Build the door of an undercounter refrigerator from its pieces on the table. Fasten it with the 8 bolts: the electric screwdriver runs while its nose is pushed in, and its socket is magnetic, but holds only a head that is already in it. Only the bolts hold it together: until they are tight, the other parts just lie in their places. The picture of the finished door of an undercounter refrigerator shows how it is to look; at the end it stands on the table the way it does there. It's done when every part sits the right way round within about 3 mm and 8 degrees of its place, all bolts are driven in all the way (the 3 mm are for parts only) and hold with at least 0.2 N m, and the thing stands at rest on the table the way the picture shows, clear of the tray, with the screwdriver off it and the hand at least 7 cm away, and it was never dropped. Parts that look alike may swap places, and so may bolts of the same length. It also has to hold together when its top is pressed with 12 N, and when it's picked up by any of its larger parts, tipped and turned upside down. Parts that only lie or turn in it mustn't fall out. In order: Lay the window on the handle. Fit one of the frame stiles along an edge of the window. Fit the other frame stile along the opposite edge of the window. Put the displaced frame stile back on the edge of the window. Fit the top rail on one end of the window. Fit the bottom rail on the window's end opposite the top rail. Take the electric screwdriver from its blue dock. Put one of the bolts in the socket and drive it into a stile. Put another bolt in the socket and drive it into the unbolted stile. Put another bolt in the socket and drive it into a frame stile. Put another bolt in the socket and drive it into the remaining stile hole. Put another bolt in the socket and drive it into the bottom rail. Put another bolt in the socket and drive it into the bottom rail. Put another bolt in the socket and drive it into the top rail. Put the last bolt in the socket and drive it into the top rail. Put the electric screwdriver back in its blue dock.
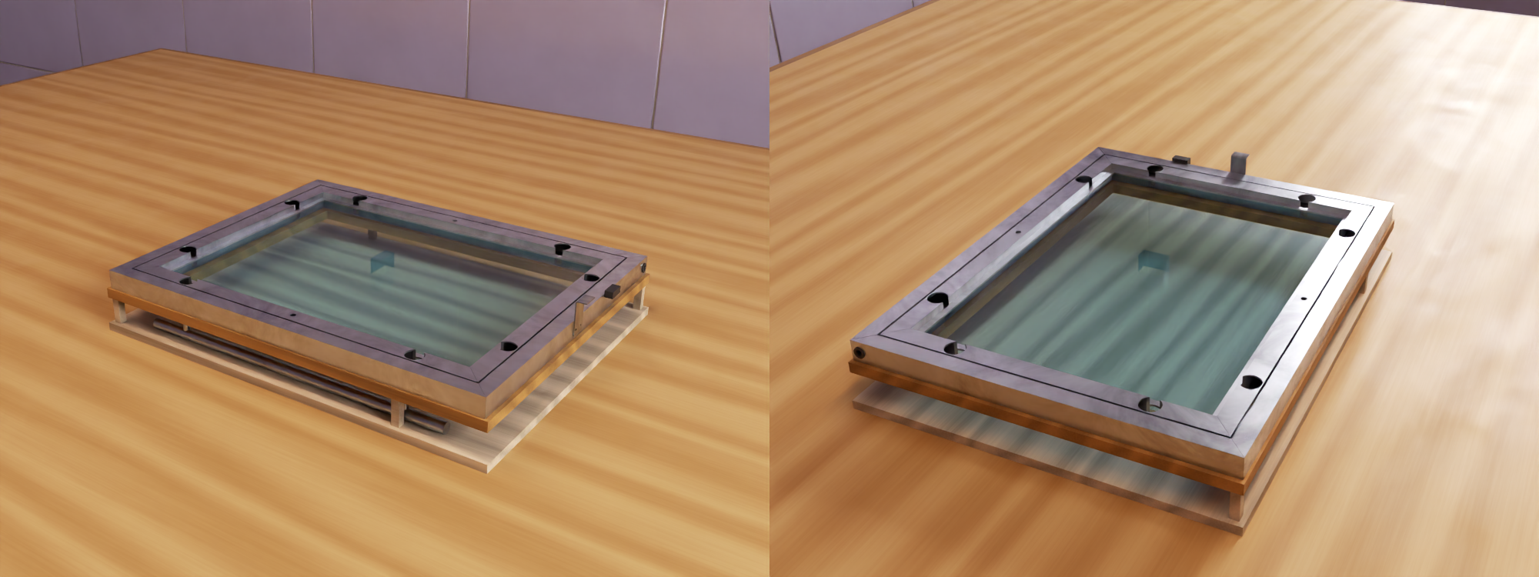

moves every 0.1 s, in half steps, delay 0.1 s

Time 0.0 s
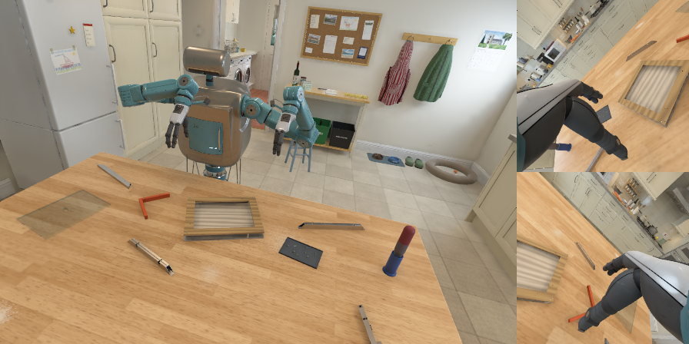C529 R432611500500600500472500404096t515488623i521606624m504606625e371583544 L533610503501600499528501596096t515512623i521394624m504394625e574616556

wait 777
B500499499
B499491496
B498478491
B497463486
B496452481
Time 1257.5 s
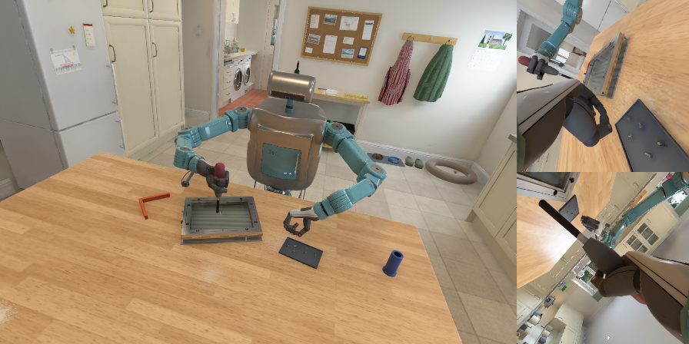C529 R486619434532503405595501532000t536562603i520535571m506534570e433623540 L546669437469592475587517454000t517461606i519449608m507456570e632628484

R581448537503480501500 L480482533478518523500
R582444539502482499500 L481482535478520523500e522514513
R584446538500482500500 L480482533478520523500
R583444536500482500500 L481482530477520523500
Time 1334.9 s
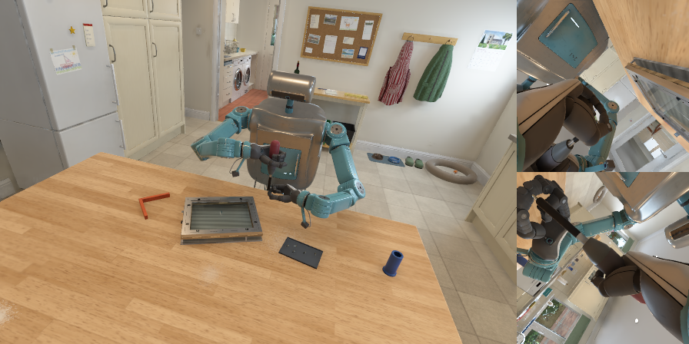C529 R535605458578501437563498578000t536563603i520535571m506534570e452629525 L522645467400507505495498400000t517460606i519449608m507456570e617650490

Rm500510488
hold
hold
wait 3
Rm500510489
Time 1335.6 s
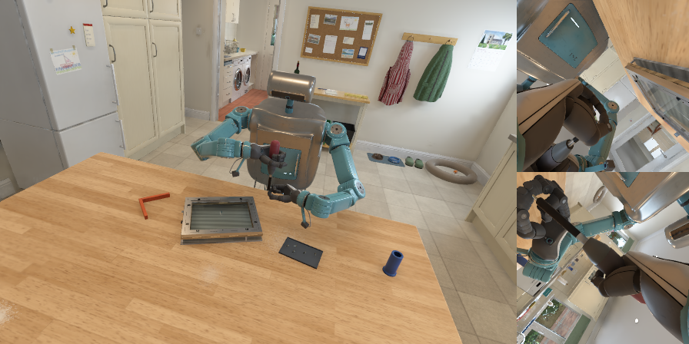C529 R535605458578501437563498578000t536563603i520535571m505534570e452629525 L522645467400507505495498400000t517460606i519449608m507456570e617650490

hold
hold
hold
hold
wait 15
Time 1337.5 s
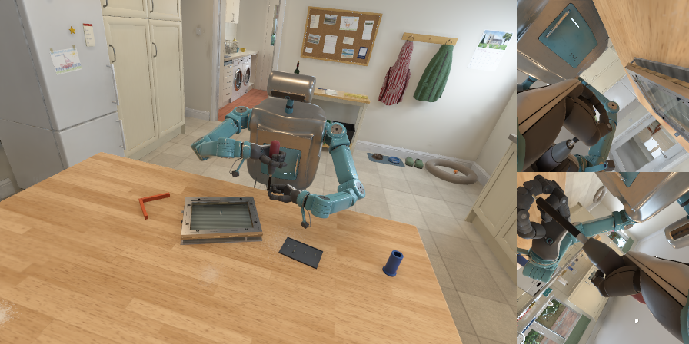C529 R535605458578501437563498578000t536563603i520535571m505534570e452629525 L522645467400507505495498400000t517460606i519449608m507456570e617650490

hold
hold
Rm501510489
hold
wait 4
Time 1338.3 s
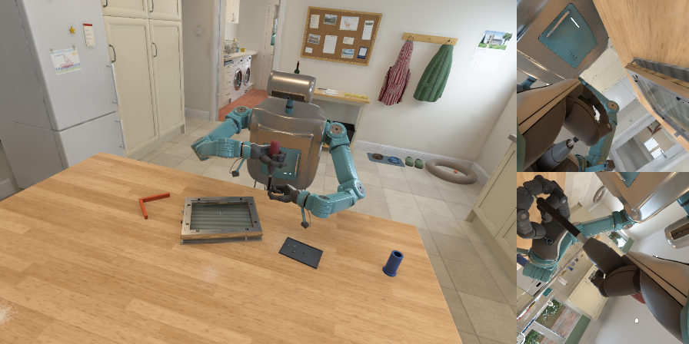C529 R535605458578501437563498578000t536563603i520535571m506534570e452629525 L522645467400507505495498400000t517460606i519449608m507456570e617650490

hold
hold
Rm500510489
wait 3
Ri502512486
hold
Rm500510490
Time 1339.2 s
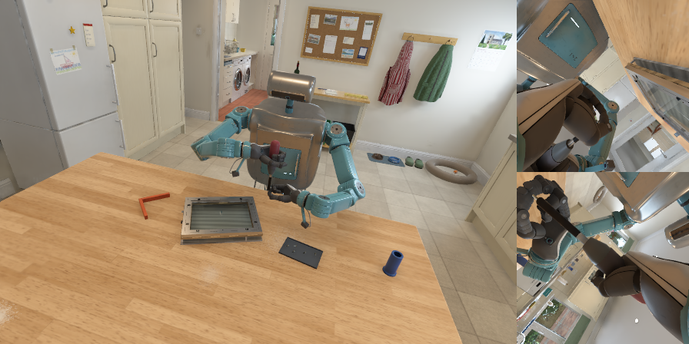C529 R535605458578501437563498578000t536563603i520535571m506534570e452629525 L522645467400507505495498400000t517460606i519449608m507456570e617650490

hold
hold
Ri502511485
hold
hold
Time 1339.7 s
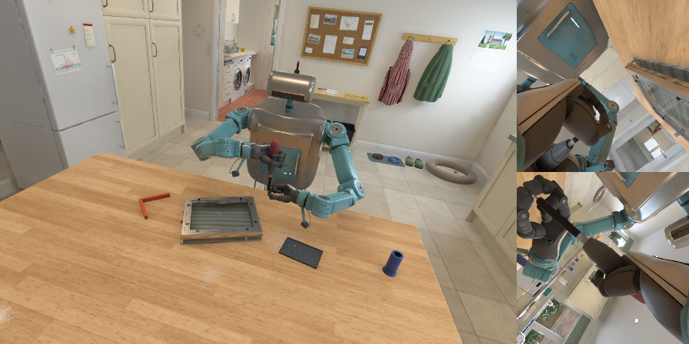C529 R535605458578501437563498578000t536563603i520535571m506535570e452629525 L522645467400507505495498400000t517460606i519449608m507456570e617650490

hold
Rm500510489
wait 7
Rm500510488
hold
hold
hold
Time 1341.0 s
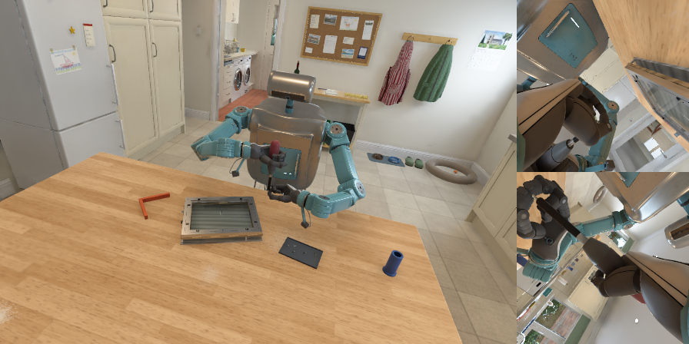C529 R535605458578501437563498578000t536563603i520535571m505534570e452629525 L522645467400507505495498400000t517460606i519449608m507456570e617650490

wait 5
Ri502511484
hold
hold
hold
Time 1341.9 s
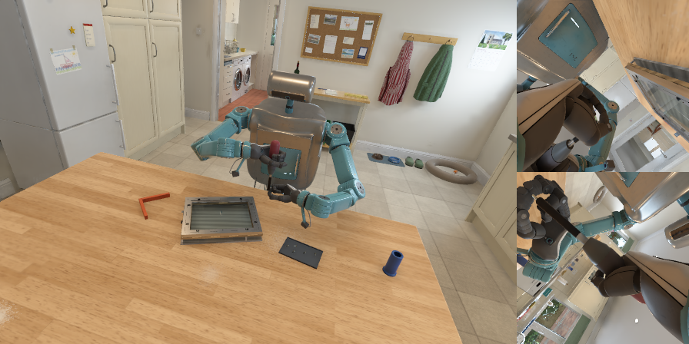C529 R535605458578501437563498578000t536563603i520535571m505534570e452629525 L522645467400507505495498400000t517460606i519449608m507456570e617650490

hold
hold
hold
hold
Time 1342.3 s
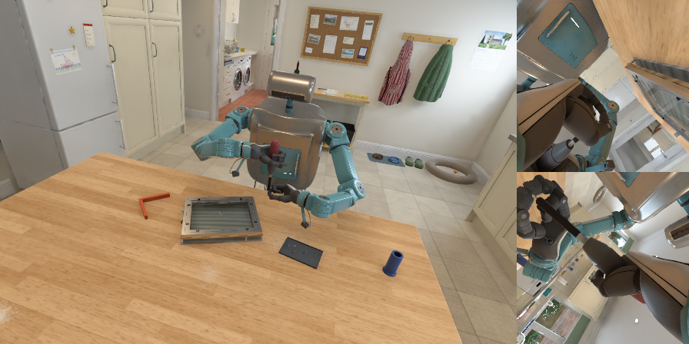C529 R535605458578501437563498578000t536563603i520535571m505534570e452629525 L522645467400507505495498400000t517460606i519449608m507456570e617650490

hold
hold
hold
hold
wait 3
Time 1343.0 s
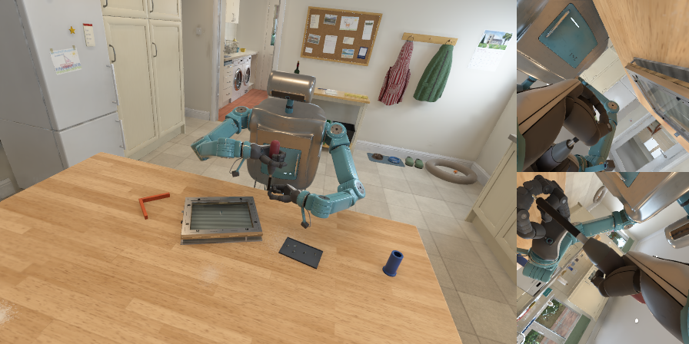C529 R535605458578501437563498578000t536563603i520535571m505534570e452629525 L522645467400507505495498400000t517460606i519449608m507456570e617650490

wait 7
Ri501511485
hold
hold
hold
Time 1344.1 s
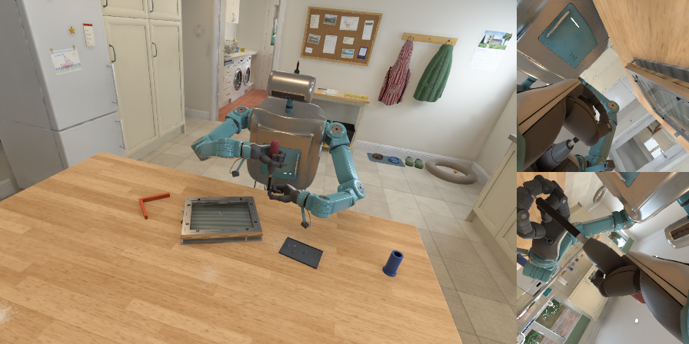C529 R535605458578501437563498578000t535563603i519535571m505534570e452629525 L522645467400507505495498400000t517460606i519449608m507456570e617650490

Ri502511485
hold
hold
hold
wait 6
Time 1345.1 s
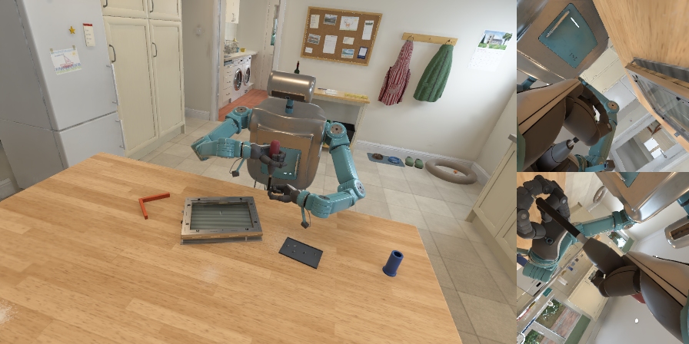C529 R535605458578501437563498578000t535563603i519535571m505534570e452629525 L522645467400507505495498400000t517460606i519449608m507456570e617650490

hold
hold
Ri503511485
hold
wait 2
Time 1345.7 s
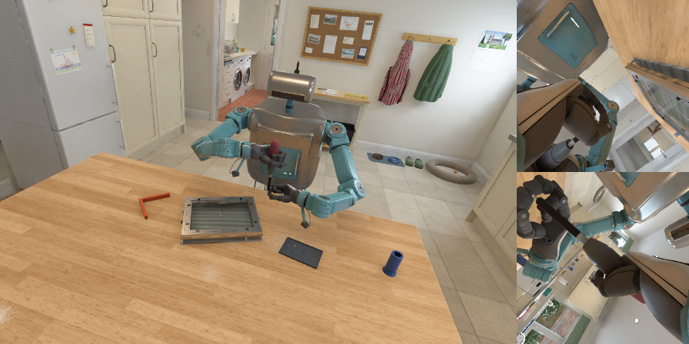C529 R535605458578501437563498578000t536563603i520535571m505534570e452629525 L522645467400507505495498400000t517460606i519449608m507456570e617650490

Ri502511485
hold
hold
hold
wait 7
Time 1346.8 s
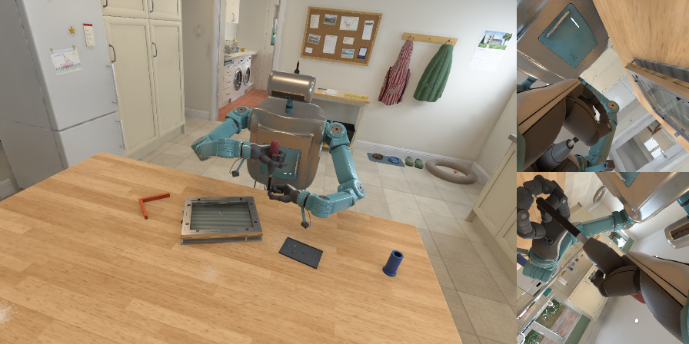C529 R535605458578501437563498578000t536563603i520535571m505534570e452629525 L522645467400507505495498400000t517460606i519449608m507456570e617650490

hold
hold
Ri501511485
hold
hold
Rm501510489
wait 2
Ri502511485m500510489
hold
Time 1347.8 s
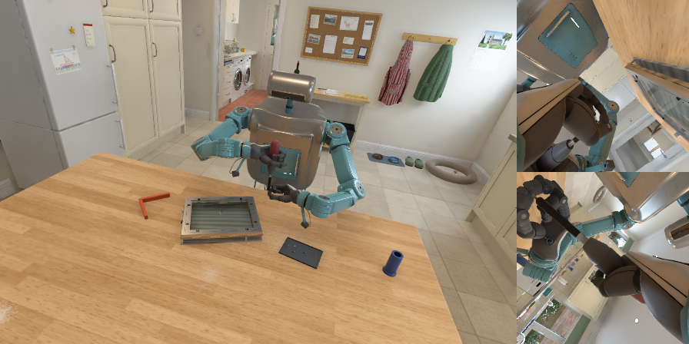C529 R535605458578501437563498578000t535563603i519535571m506534570e452629525 L522645467400507505495498400000t517460606i519449608m507456570e617650490

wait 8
R500498500 L501500502502500499500t500499499
R497496499501502502500 L502502499504496499500t500502500i500497500m500500502
R494498494501504502500 L505504496507492495500t500505500i499492500
R484508485501508502500 L509506495512486493500t500506500i499491500
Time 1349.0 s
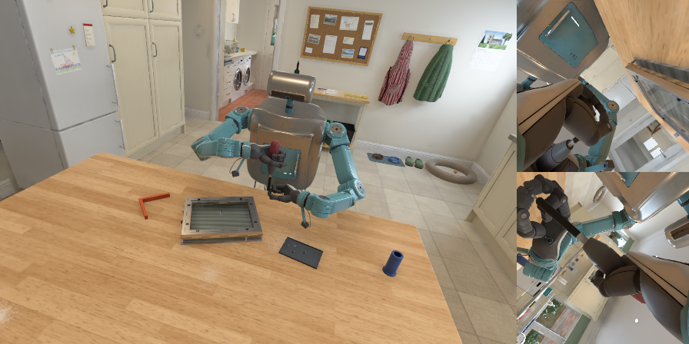C529 R535605457577501436564498577000t535563603i519535571m506534570e452629525 L522646467400508503497500400000t517461606i519448607m507456571e619650490

R473522472500512500500 L512510491516482492500m499500502
R462536460500518500500i503511485 L516512490520478491500
R455544452503522501500 L517512488524476489500m500500502
R450552450503524501500 L517510488524474489500
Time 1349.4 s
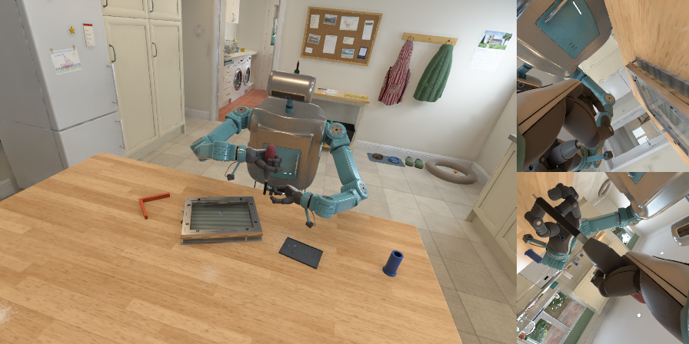C529 R528611450570501429571499570000t536563603i520535571m506534570e450632527 L525648464402515490511512401003t517466606i518440607m506456573e625653494

R450556450500526500500 L515512488524474489500m500500501
R453558451500526500500 L513512489524474489500
R456554454501522502500 L513512489524474489500
R465552462503518501500i502511485 L515512488524474489500
